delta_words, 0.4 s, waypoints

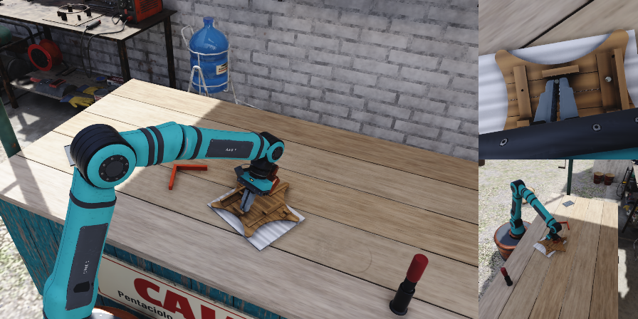R 39 933 955, -31 90 -31, -71 0 70, 6. Base. Camera 1732, 1 61 79, 100 -2 0

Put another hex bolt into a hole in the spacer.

R right 0 open 15
